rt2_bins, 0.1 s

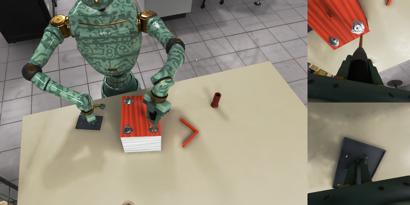R 463 -127 15, 0 0 -100, 92 39 0, 10. L 673 225 344, 21 -21 -95, 71 70 0, 36. Base. Camera 1204 206 1219, -58 3 -82, 7 100 -2

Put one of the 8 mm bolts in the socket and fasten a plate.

0 128 128 128 128 128 128 232 128 128 128 128 128 128 194 128 128 128
